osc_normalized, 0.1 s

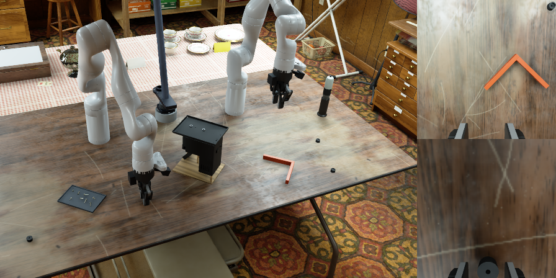R 516 -271 33, 0 0 -100, 100 -3 0, 34. L 439 304 282, 0 0 -100, 100 0 0, 35. Camera 1738 -632 1211, -73 36 -58, 41 91 5

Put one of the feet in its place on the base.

[0.000, 0.000, 0.000, 0.000, 0.000, 0.000, 0.99, 0.000, 0.000, 0.000, 0.000, 0.000, 0.000, 0.19]
